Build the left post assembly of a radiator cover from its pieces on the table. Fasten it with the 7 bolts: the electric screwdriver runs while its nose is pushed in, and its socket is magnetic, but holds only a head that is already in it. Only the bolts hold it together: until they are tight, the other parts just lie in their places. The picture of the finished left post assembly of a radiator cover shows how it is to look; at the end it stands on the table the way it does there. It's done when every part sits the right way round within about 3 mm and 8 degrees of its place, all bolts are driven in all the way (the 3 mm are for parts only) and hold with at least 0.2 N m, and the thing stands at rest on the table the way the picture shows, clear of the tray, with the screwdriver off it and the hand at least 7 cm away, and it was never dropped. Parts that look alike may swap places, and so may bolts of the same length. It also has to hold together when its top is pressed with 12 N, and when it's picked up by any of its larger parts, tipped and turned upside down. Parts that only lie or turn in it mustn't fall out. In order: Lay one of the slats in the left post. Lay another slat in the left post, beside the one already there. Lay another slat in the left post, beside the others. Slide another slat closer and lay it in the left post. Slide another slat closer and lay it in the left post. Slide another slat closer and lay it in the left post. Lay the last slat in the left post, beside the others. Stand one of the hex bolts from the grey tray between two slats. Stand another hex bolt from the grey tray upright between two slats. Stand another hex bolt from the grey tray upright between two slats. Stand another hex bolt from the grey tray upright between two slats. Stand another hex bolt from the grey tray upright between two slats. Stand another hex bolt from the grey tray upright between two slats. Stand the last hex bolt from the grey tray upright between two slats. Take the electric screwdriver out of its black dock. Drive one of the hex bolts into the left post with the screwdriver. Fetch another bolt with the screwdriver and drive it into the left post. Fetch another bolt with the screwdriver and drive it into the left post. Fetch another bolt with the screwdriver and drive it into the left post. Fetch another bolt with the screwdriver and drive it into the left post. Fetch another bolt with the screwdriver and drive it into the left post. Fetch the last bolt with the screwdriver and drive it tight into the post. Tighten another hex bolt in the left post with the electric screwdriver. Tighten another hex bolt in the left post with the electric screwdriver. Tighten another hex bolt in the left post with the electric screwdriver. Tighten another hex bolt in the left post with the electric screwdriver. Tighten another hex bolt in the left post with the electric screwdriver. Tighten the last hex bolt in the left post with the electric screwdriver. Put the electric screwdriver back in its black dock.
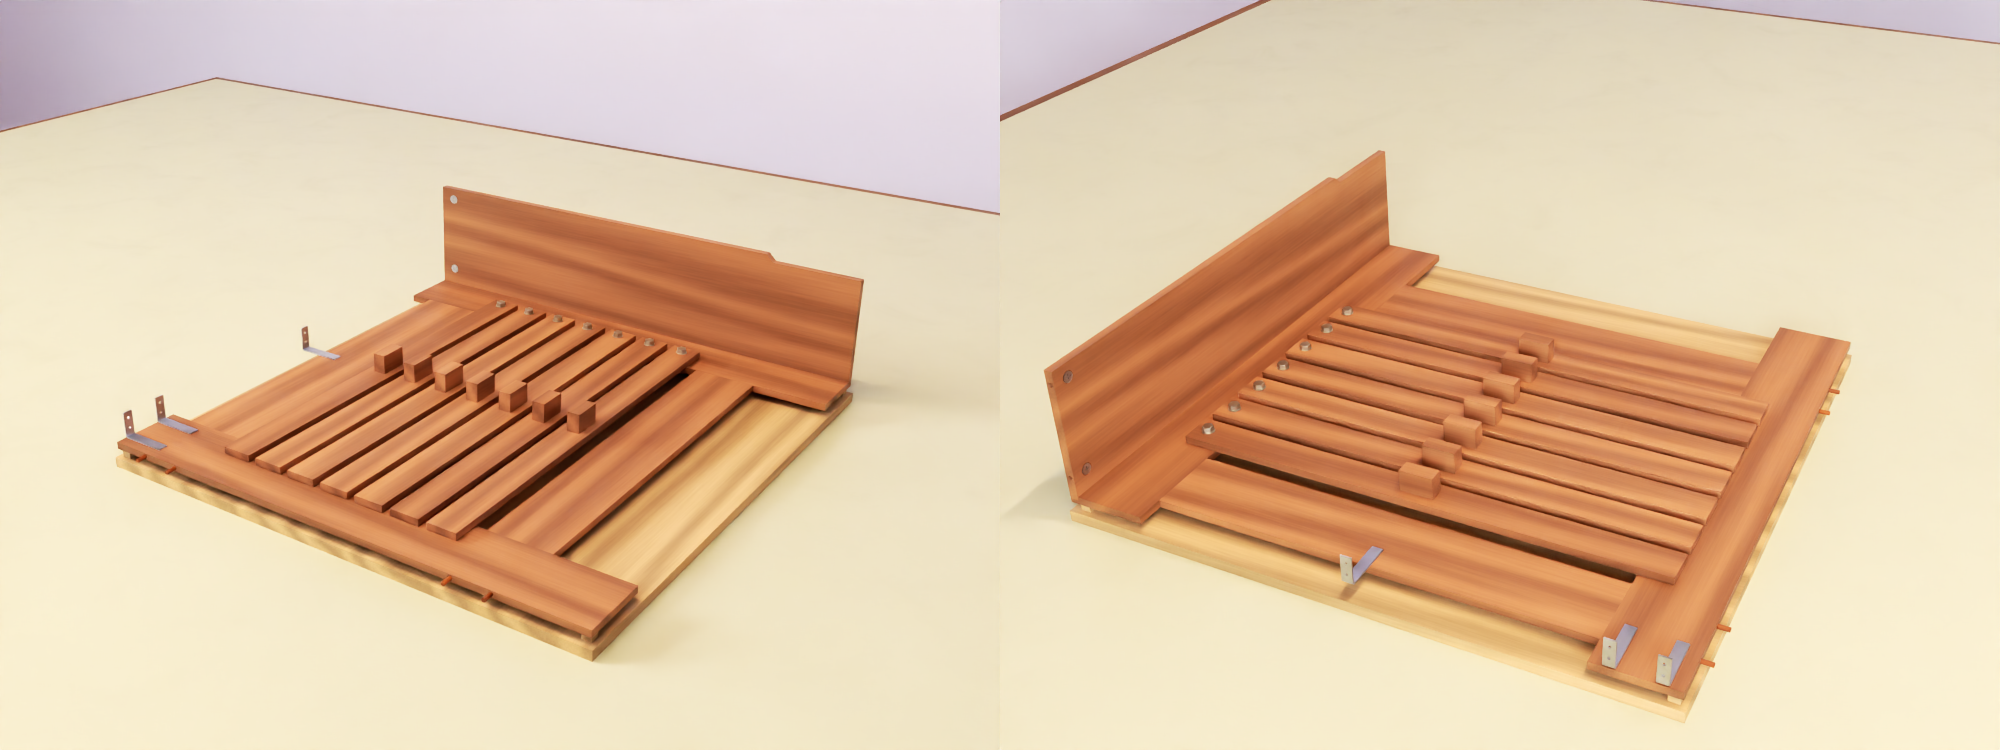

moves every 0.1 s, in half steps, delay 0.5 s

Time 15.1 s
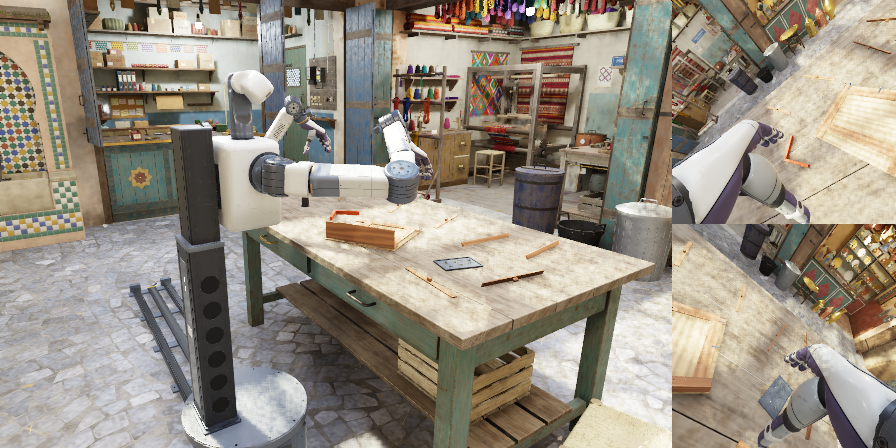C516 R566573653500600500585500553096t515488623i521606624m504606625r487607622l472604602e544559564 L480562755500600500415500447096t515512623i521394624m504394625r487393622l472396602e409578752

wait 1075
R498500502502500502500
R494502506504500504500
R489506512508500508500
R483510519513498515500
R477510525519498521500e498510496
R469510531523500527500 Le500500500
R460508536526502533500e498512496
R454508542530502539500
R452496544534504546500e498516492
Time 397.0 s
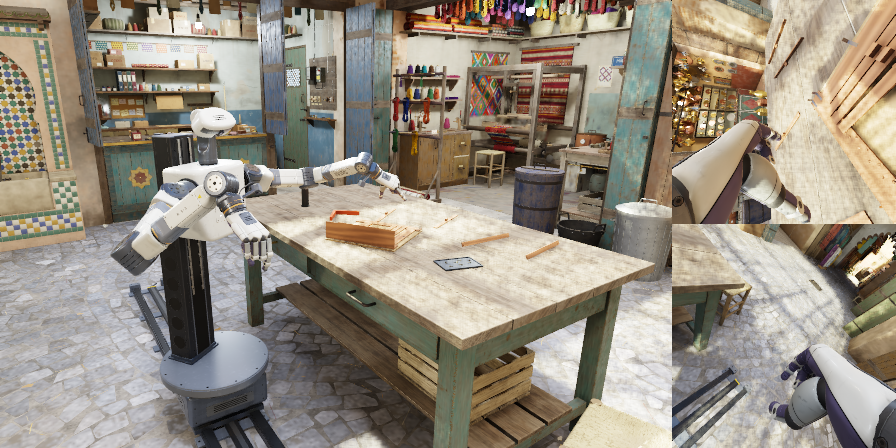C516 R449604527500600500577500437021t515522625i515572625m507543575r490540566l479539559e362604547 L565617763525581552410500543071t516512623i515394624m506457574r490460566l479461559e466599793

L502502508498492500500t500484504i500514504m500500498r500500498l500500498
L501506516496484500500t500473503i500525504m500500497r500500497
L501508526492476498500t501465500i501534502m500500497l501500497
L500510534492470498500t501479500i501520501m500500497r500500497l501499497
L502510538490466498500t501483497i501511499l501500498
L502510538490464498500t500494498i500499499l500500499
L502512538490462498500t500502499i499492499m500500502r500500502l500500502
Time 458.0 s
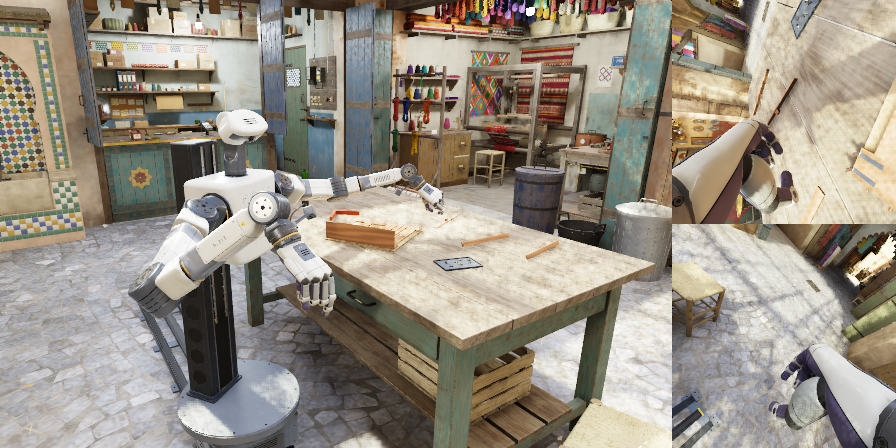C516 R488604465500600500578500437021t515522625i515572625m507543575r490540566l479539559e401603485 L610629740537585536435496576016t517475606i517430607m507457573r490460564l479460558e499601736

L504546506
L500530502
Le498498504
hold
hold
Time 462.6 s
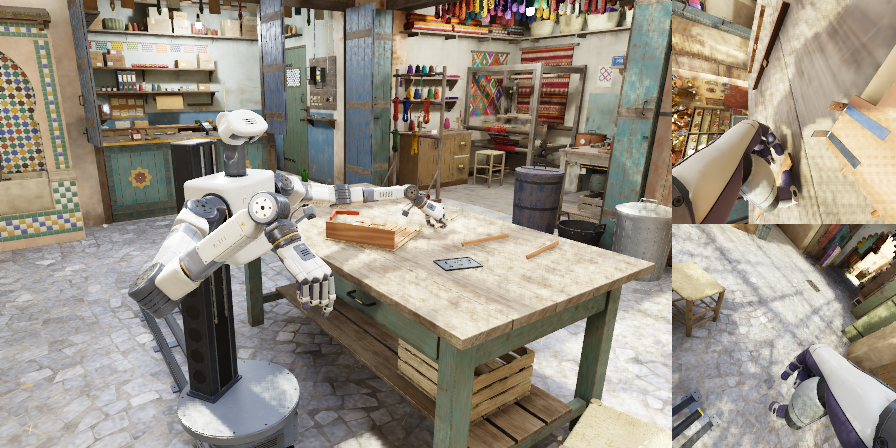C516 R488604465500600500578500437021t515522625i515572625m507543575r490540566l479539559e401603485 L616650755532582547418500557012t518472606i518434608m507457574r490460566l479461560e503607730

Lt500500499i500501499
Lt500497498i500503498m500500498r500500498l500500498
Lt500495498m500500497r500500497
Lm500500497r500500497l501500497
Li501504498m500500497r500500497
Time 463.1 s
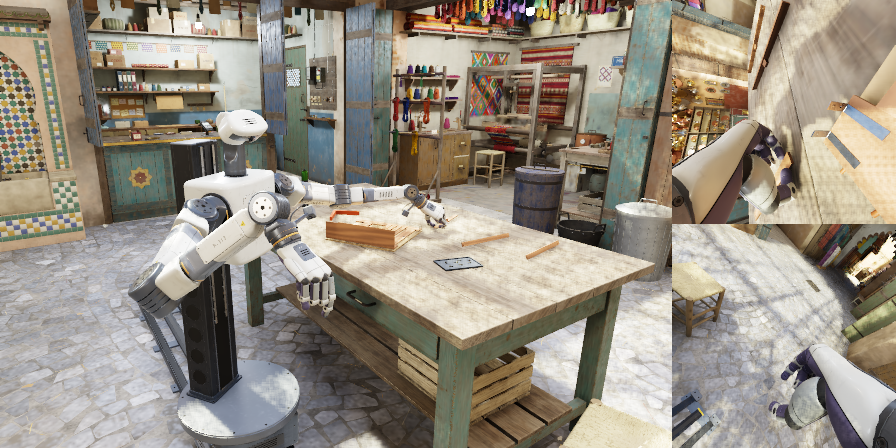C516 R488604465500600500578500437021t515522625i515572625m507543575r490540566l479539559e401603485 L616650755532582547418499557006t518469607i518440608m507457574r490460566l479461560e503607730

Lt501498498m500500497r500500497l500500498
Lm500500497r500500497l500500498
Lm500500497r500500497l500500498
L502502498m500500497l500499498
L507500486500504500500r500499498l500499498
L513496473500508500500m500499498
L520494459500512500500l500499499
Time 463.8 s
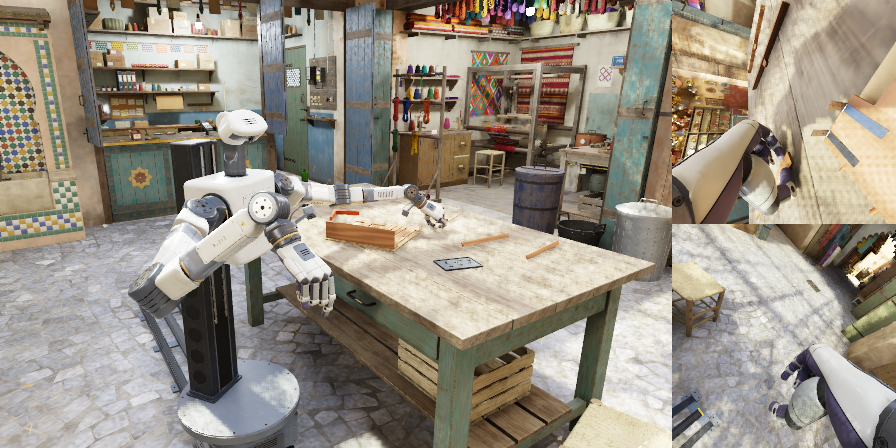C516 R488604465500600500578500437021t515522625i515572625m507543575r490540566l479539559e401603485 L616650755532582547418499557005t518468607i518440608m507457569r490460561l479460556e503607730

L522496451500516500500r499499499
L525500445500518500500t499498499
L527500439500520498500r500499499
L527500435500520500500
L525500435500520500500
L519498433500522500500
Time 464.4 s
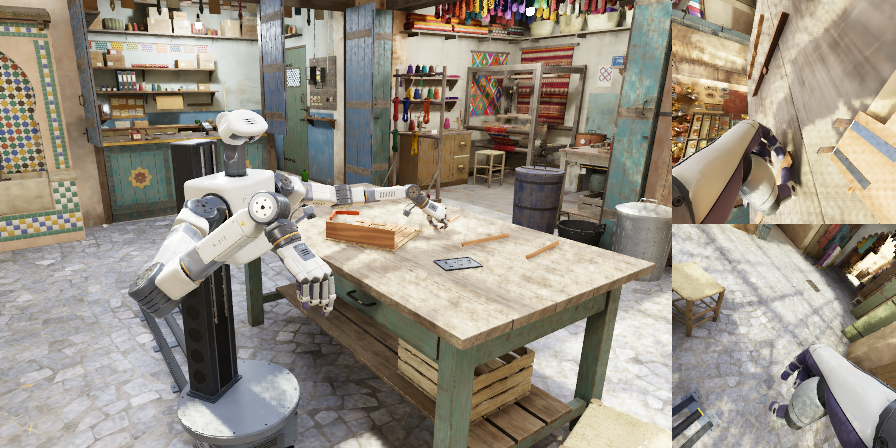C516 R488604465500600500578500437021t515522625i515572625m507543575r490540566l479539559e401603485 L619649750535582546421499561005t519468606i518440608m507456565r490459558l479459553e505608728

L507500434500522500500
L489500435500522500500
L473500439500522500500
L459498446500520500500e460510546
L450498456498518500500
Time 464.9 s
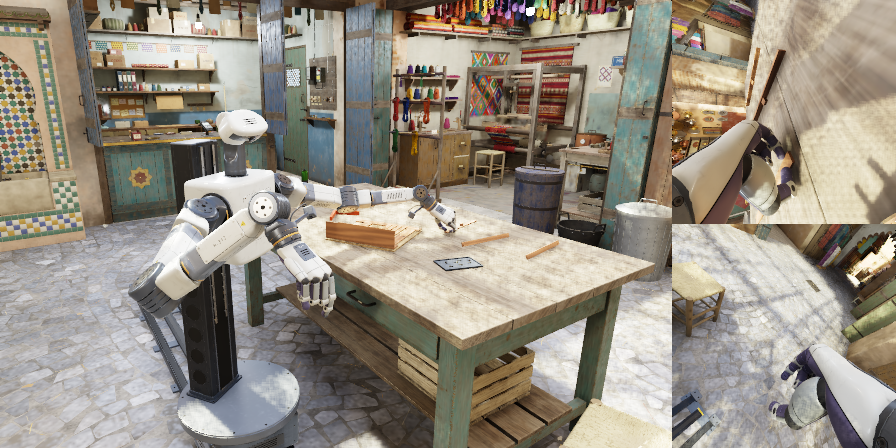C516 R488604465500600500578500437021t515522625i515572625m507543575r490540566l479539559e401603485 L625649734542582539433499574005t518468607i518440608m507456565r490458557l478459552e511609721

L446500457498518500500
L444502457498520500500
L444502457500518500500
L444500459500518502500
L450500464498516502500
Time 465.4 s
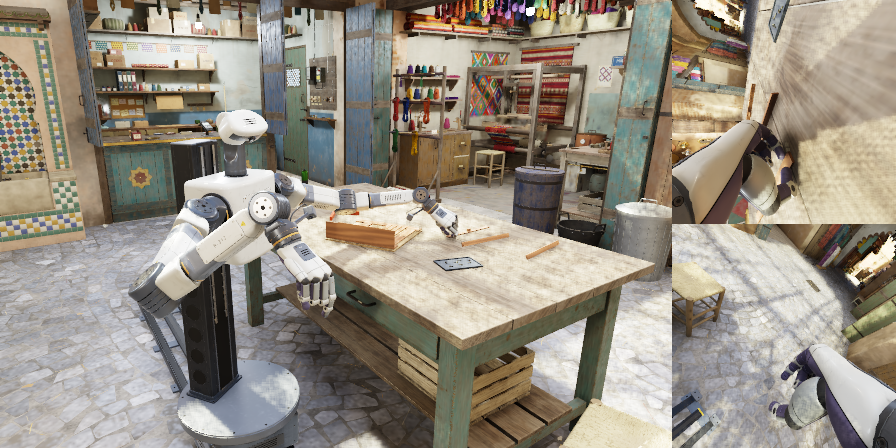C516 R488604465500600500578500437021t515522625i515572625m507543575r490540566l479539559e401603485 L622649718549582531448499586005t518468607i518440608m507456565r490458557l478459552e507612724

L457502468498514500500
L465504474498510500500
L475504481500508500500
L486504489
L494504496500502502500
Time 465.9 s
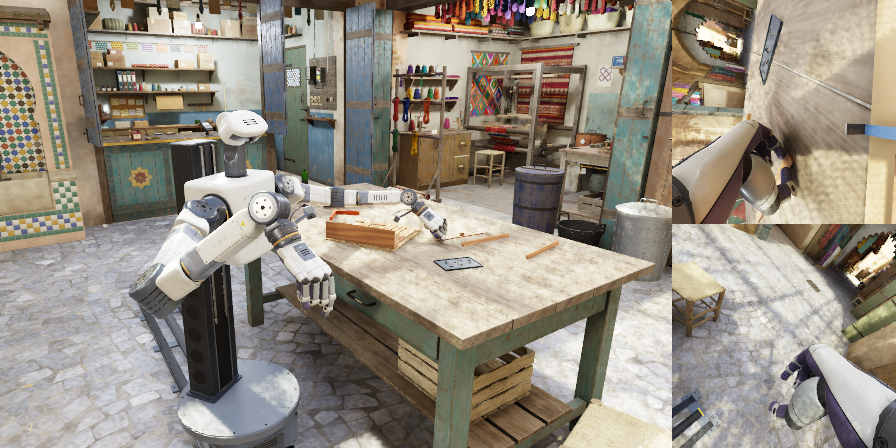C516 R488604465500600500578500437021t515522625i515572625m507543575r490540566l479539559e401604485 L608649706553582523463499593005t518468607i518440608m507456565r490458557l478459552e496610736

hold
L500504500
hold
hold
Lt500499499i500503498
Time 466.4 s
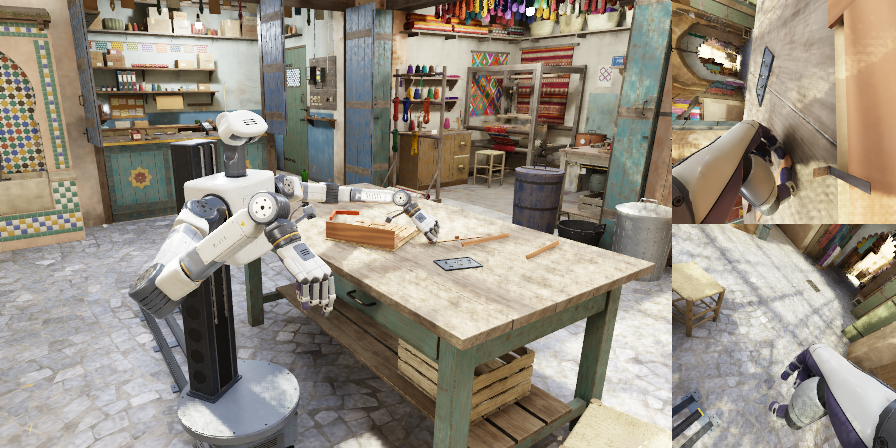C516 R488604465500600500578500437021t515522625i515572625m507543575r490540566l479539559e401604485 L600649700555581518471499596005t518468607i518440608m507456565r490458557l478459552e492606740

Lt500499500i500501500
Lt500502500i500498500
Lt500504501i500496500
L500502502t500507501i499492500m500500501r500500501l500500501
L500494502t500507501i499489500m500501505r500501504l500502503
L500488500t500507501i499491500m500501507l500501503
L500478500t500503499i500496500
L500472500i499500500m499500504r500500502l500500502
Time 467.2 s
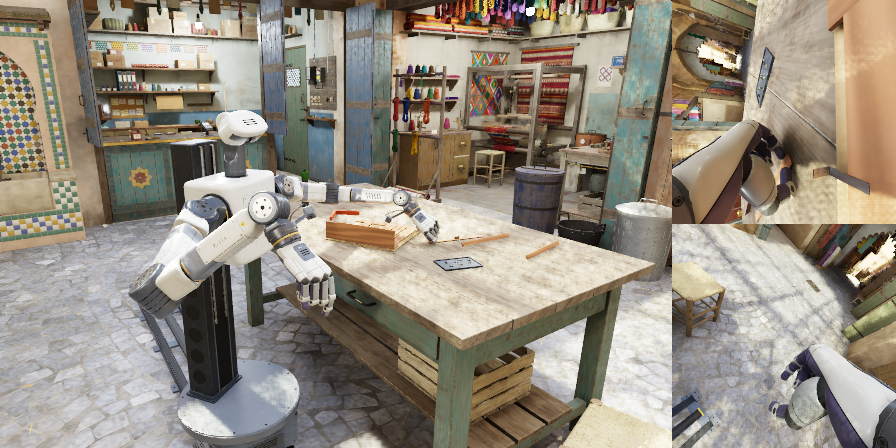C516 R488604465500600500578500437021t515522625i515572625m507543575r490540566l479539559e401604485 L600650700555582517471499596006t517468607i518440608m507456565r490458557l478459552e492606740

L500466500t500499499i500502500m499500503r500500502
L500468500i500501500r500500502l500500502
L500480500r500500502l500500502
Lr500501503l501501503
hold
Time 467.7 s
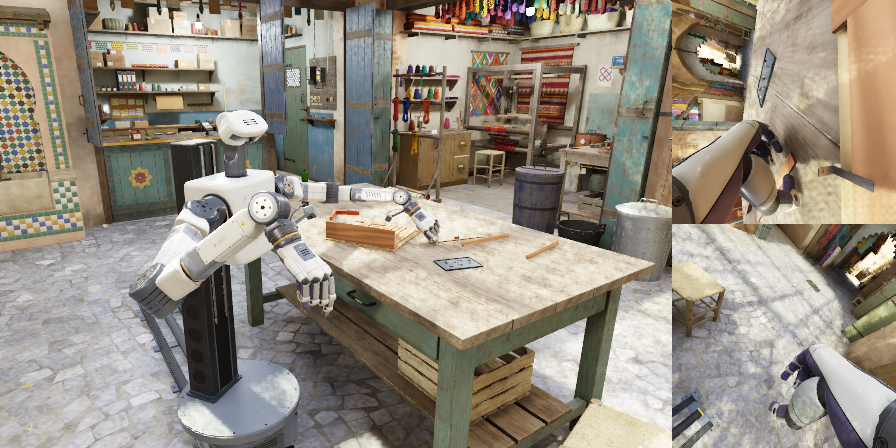C516 R488604465500600500578500437021t515522625i515572625m507543575r490540566l479539559e401604485 L600648700555582517471499596020t517478608i517428608m507457571r490459561l478460555e492605740

hold
hold
hold
hold
hold
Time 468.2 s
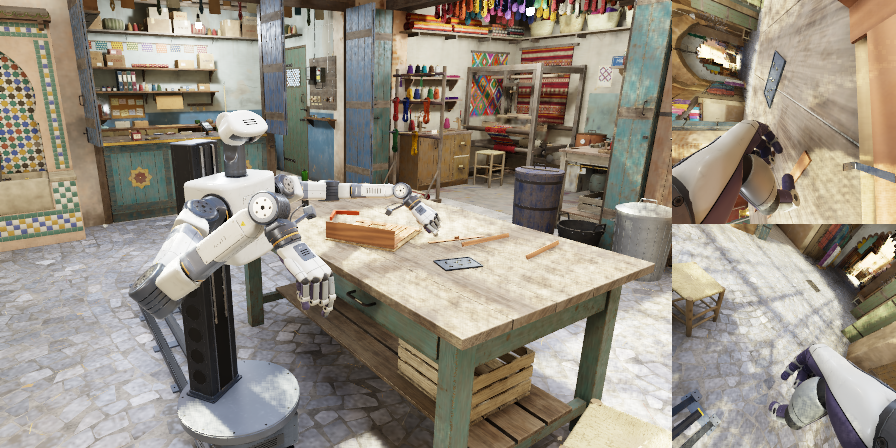C516 R488604465500600500578500437021t515522625i515572625m507543575r490540566l479539559e401604485 L600642700555582517471499596019t517477607i517429608m506457574r490460565l479461559e492603741

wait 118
L500492500
L500474500
L500450500
L500428500
L500420500
L500422500
L500436500
L500452500
L502468500
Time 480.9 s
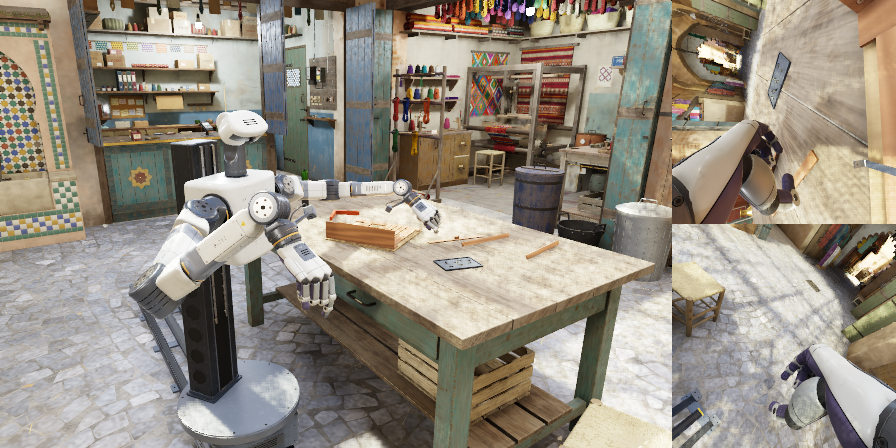C516 R488604465500600500578500437021t515522625i515572625m507543575r490540566l479539559e401604485 L600637700555582517471499596019t517477607i517429608m506457574r490460566l479461560e492602741

hold
hold
hold
hold
hold
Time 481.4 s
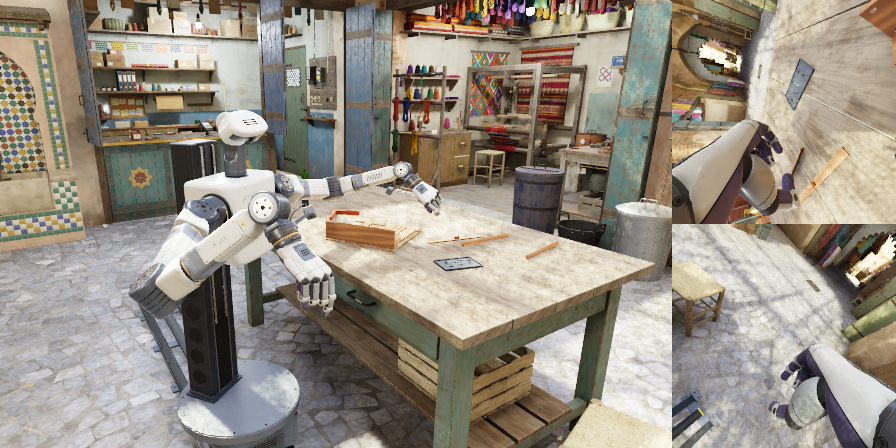C516 R488604465500600500578500437021t515522625i515572625m507543575r490540566l479539559e401604485 L600619700555582517471499596019t517477607i517429608m506457574r490460566l479461560e495600739

hold
R500496500 L500496500e496488504
R500484500e500484500 L500482500e496474504
R500466500e500466500 L498464500e498462504
R500450500e500452500 L498452500e498452502
R500444500e500442500 L500444500e498444500
R500446500e498442502 L500444500e498442500
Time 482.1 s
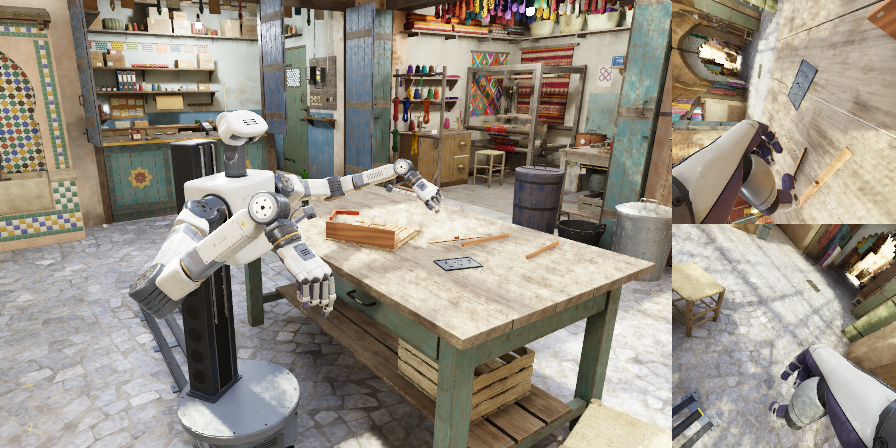C516 R488604465500600500578500437021t515522625i515572625m507543575r490540566l479539559e401604485 L600617700555582517471499596019t517477607i517429608m506457574r490460566l479461560e496600739

R500452500e498450502 L500452500e498450500
R500462500e500462502 L500464500e498462500
R500480500 L500482500
hold
hold
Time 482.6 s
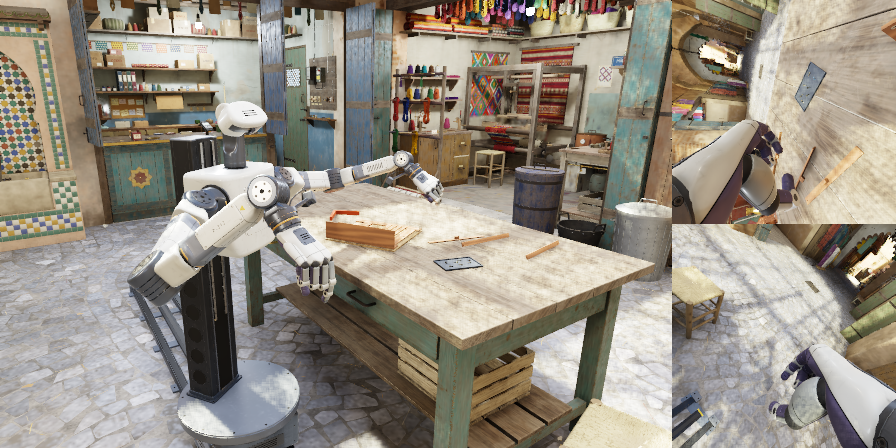C516 R488595465500600500578500437021t515522625i515572625m507543575r490540566l479539559e402594484 L600607700555582517471499596019t517477607i517429608m506457574r490460566l479461560e495590739

hold
hold
hold
hold
hold
